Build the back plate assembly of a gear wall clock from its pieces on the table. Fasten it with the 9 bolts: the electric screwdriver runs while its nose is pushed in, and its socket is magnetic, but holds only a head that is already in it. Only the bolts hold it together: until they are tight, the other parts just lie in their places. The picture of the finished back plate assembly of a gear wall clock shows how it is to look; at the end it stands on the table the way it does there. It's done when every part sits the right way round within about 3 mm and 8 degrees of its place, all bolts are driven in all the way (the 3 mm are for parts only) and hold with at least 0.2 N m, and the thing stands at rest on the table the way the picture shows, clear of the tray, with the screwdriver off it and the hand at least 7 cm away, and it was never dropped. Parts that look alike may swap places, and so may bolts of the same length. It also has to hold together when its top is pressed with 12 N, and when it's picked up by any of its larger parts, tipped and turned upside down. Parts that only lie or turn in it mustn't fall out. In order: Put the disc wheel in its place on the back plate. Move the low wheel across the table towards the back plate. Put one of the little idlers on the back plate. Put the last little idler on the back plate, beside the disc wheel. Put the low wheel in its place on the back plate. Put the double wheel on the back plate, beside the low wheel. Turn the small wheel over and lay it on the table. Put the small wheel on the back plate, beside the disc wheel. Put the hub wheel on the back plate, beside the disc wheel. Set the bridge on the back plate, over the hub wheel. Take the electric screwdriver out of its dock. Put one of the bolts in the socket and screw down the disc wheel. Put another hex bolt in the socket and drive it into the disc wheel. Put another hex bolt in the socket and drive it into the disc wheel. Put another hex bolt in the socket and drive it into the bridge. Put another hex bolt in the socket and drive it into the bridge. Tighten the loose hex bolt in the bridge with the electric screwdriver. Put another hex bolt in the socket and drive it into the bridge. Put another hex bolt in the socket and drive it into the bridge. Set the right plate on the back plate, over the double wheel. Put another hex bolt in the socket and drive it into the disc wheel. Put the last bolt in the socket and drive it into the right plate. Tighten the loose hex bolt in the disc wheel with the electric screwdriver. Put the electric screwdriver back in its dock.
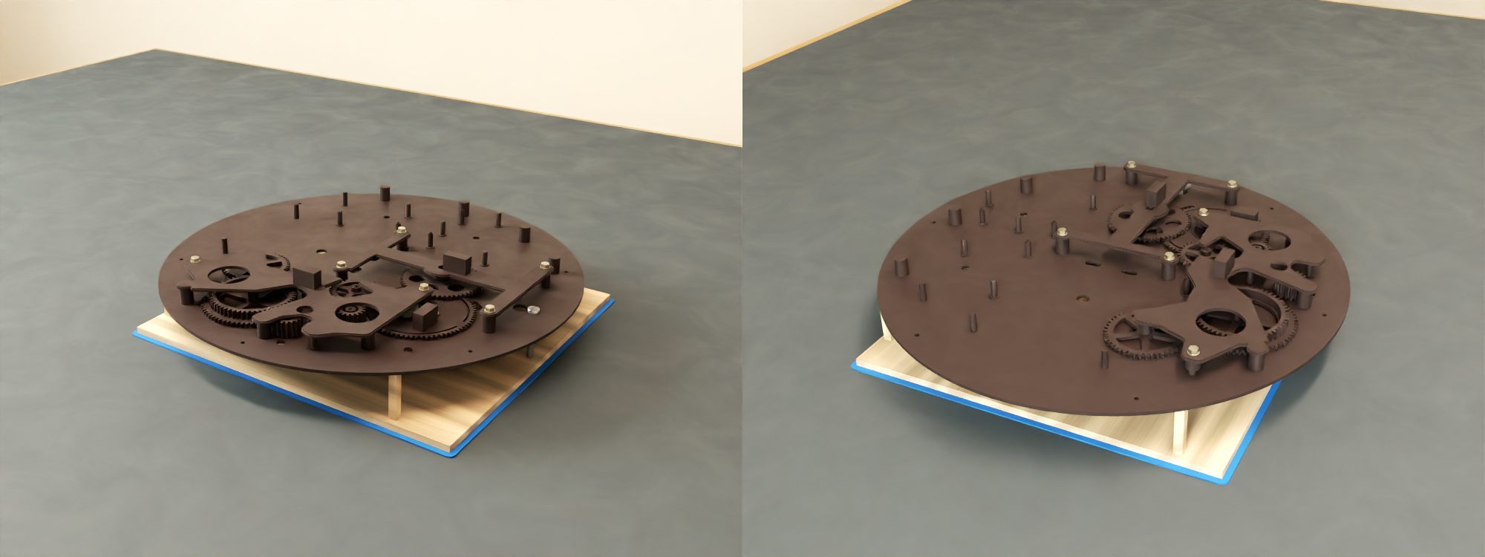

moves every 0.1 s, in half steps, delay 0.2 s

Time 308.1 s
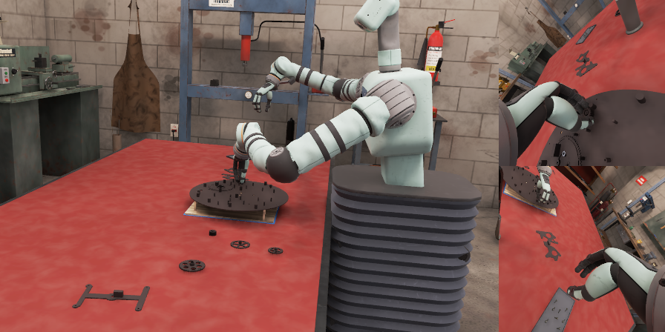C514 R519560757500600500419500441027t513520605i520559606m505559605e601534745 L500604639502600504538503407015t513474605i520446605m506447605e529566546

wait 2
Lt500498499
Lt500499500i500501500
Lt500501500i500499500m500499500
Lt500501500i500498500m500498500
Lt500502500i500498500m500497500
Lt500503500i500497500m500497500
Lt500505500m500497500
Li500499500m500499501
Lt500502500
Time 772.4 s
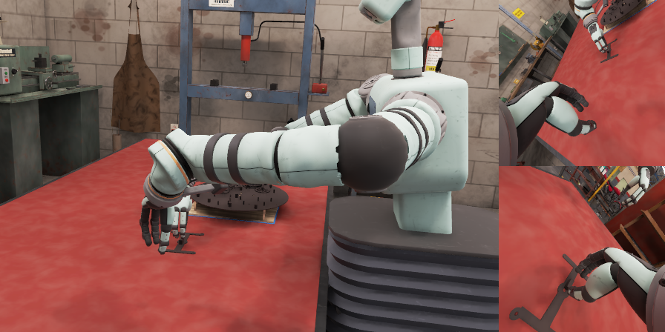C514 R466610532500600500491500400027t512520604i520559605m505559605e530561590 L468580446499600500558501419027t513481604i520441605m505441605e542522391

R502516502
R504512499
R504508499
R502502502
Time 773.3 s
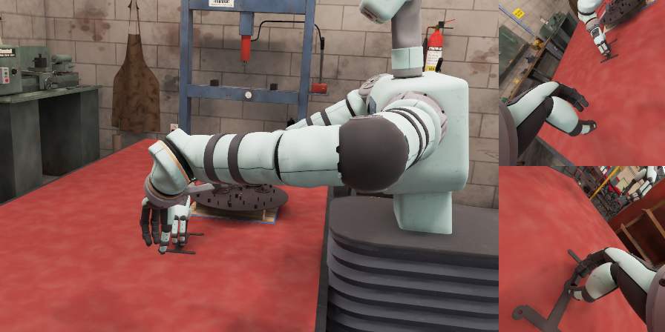C514 R466614532500600500491500400024t512521604i520558605m505557605e530563588 L468580446499600500558501419027t513481604i520441605m505441605e542522391

Ri500502500
Rt500501500i500498500m500499500
hold
Rt500501500i500496500
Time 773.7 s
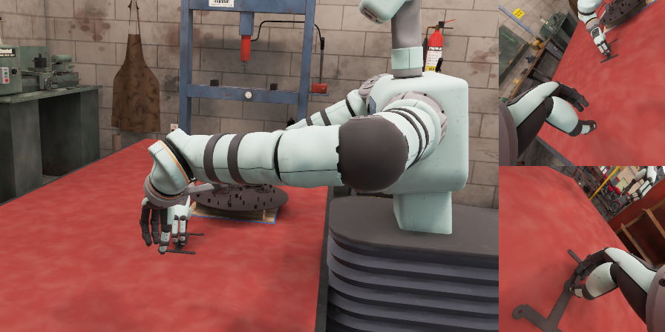C514 R466614532500600500491500400018t513524604i520557605m505553605e530563588 L468580446499600500558501419027t513481604i520441605m505441605e542522391

Rm500499500
hold
Rt500502500i500498500
R502496502m500499500
R502496500t500502500i500498500
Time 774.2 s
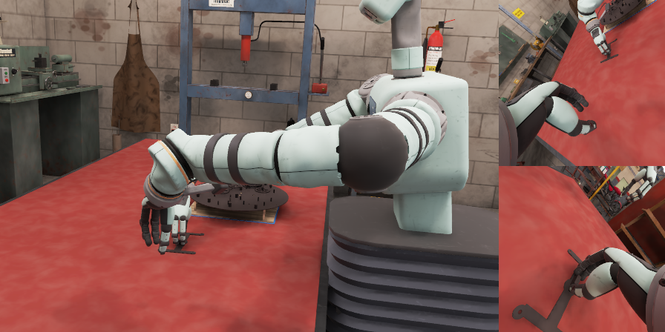C514 R466614532500600500491500400015t513525605i520553606m505552605e530563588 L468580446499600500558501419027t513481604i520441605m505441605e542522391

R502496500t500503499m500498499
Ri500498499
R502496502
hold
Ri499498500
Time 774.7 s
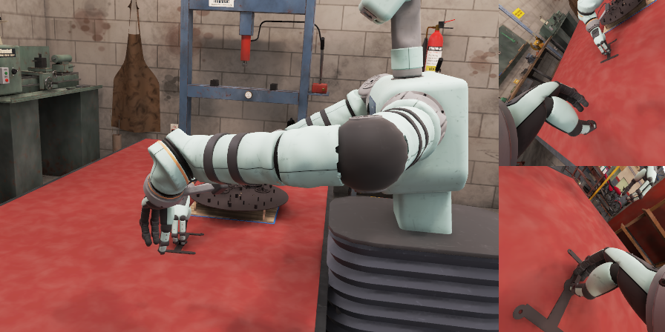C514 R466614532500600500491500400013t512525604i521552605m505551605e530563588 L468580446499600500558501419027t513481604i520441605m505441605e542522391

hold
hold
hold
Rm501499500
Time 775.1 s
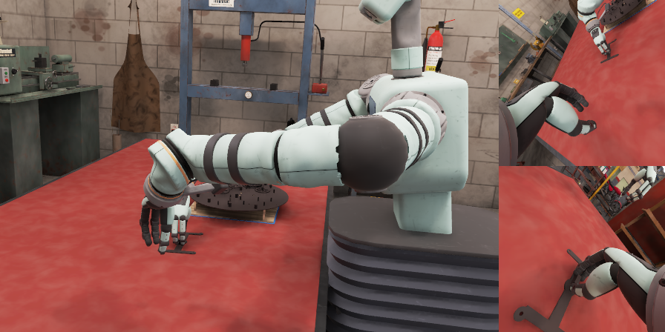C514 R466614532500600500491500400013t512525604i520552606m505551605e530563588 L468580446499600500558501419027t513481604i520441605m505441605e542522391

R502492502
R504484501
R506476501
R505474503500498500500t501503500
R503478504
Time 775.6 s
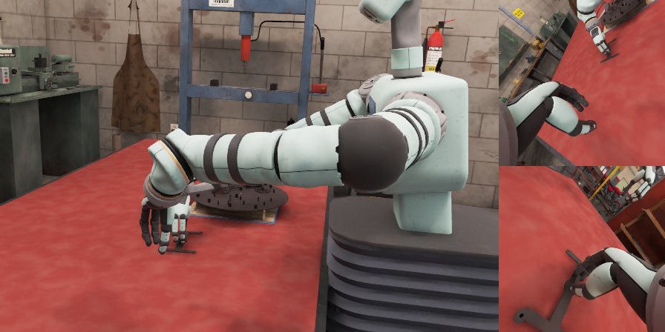C514 R466612532500600500491500400013t512525604i520552606m506551605e530562589 L468580446499600500558501419027t513481604i520441605m505441605e542522391

hold
R502494502t501502499
hold
hold
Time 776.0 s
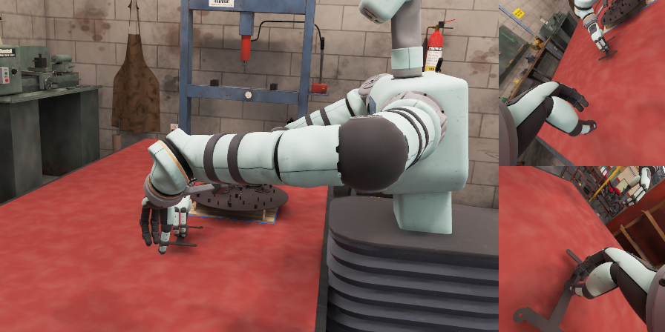C514 R466609532500600500491500400013t513525605i520552606m506551605e530561590 L468580446499600500558501419027t513481604i520441605m505441605e542522391

Rt500502500
Rt500503500
hold
hold
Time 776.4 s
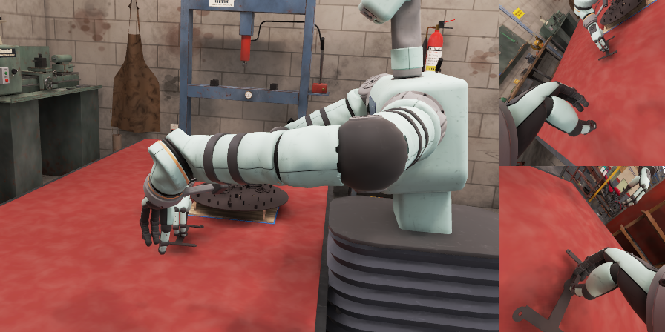C514 R466609532500600500491500400014t513525604i520552606m506551605e530561590 L468580446499600500558501419027t513481604i520441605m505441605e542522391

hold
Rt501502499i500499499
hold
hold
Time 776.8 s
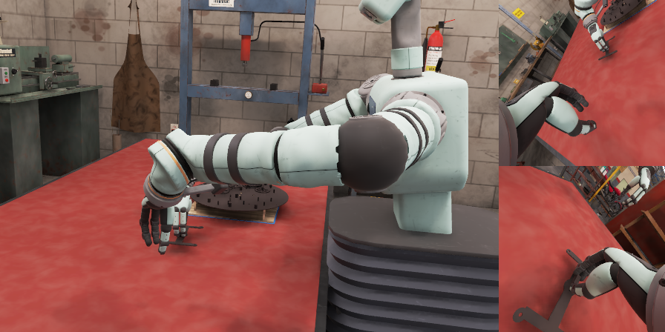C514 R466609532500600500491500400013t513525605i520552606m506551605e530561590 L468580446499600500558501419027t513481604i520441605m505441605e542522391

Ri500498500
Rt500503500
hold
hold
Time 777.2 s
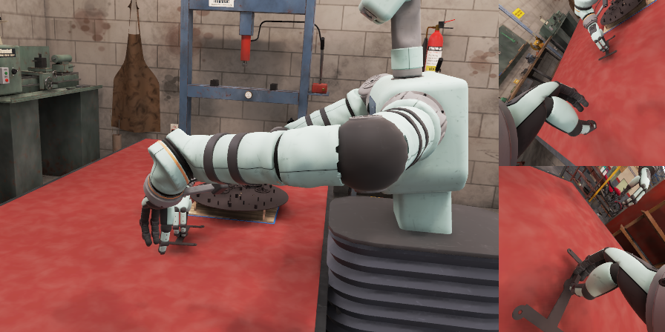C514 R466609532500600500491500400014t513525604i521552606m506551605e530561590 L468580446499600500558501419027t513481604i520441605m505441605e542522391

hold
Rt500502499
hold
Rm499500500
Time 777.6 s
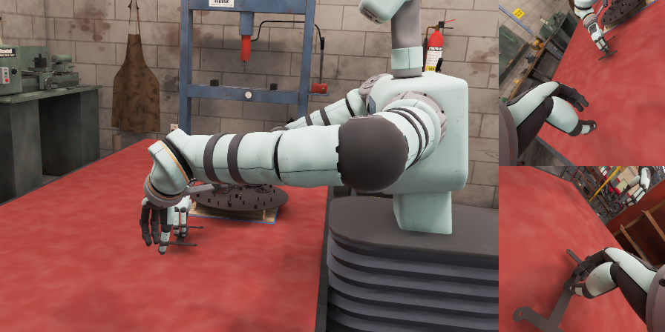C514 R466609532500600500491500400013t513525605i521552606m506551605e530561590 L468580446499600500558501419027t513481604i520441605m505441605e542522391

hold
hold
Rt500503500
hold
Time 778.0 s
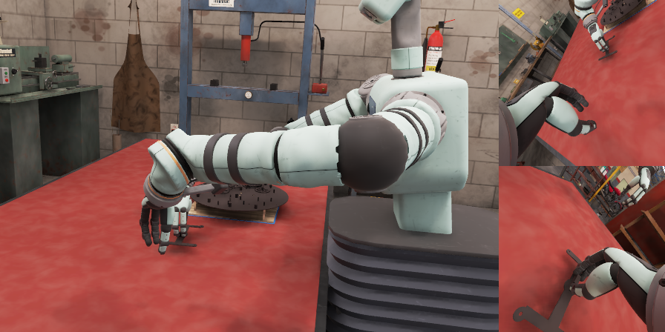C514 R466609532500600500491500400013t513525604i521552606m505551605e530561590 L468580446499600500558501419027t513481604i520441605m505441605e542522391

hold
R502486502
R502474502500504500500t501502499
R504458501500514500500
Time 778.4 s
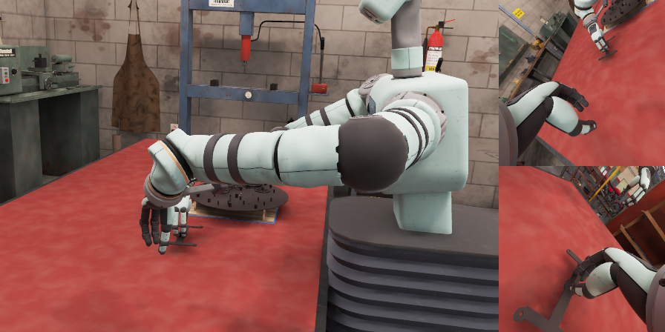C514 R466608532500600500492500400013t513525605i521552606m505551605e530561590 L468580446499600500558501419027t513481604i520441605m505441605e542522391

R507444507500526500500
R509446531500536500500t500501500
R511458555498542500500t500502500
R516472572498542500500
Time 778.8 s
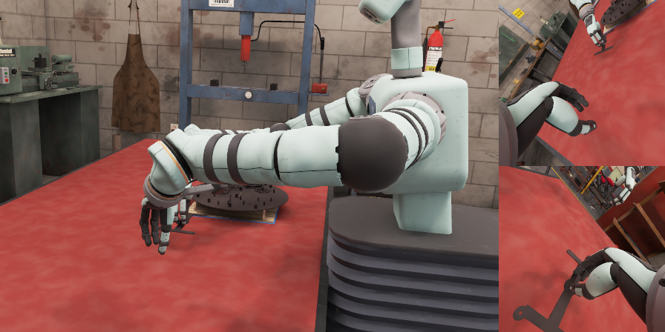C514 R467598535499600501473501404013t513525604i521552606m505551605e531559599 L468580446499600500558501419027t513481604i520441605m505441605e542522391

R519484580500542500500
R520492582500544500500
R518494584500544500500
R518496582500544498500
